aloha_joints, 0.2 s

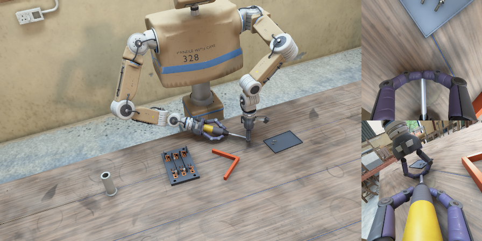R joints 32 34 -111 102 38 -5 150, 279 0 34, 49 84 -25, 71 -55 -44, 26, tips 0 -22 146, 0 21 146. L joints 88 3 -125 91 -55 -4 -32, 342 109 -3, 0 0 -100, 87 -50 0, 0, tips 0 8 129, 0 -7 128. Torso joints 497. Base. Camera 1372 -416 1025, -78 16 -61, 29 95 -12
[1.540, 0.053, -2.174, 1.587, -0.964, -0.066, -0.565, 0.00, 0.000, 0.008, 0.129, 0.000, -0.007, 0.128, 0.551, 0.592, -1.936, 1.785, 0.664, -0.090, 2.612, 0.20, 0.000, -0.022, 0.146, 0.000, 0.021, 0.146, 0.497, 0.000, 0.000, 0.000]

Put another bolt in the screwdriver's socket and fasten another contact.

[1.535, 0.051, -2.175, 1.582, -0.962, -0.065, -0.564, 0.00, 0.000, 0.006, 0.129, 0.000, -0.001, 0.125, 0.541, 0.596, -1.916, 1.785, 0.646, -0.084, 2.686, 0.09, 0.000, 0.000, 0.138, 0.000, -0.012, 0.129, 0.497, 0.000, 0.000, 0.000]
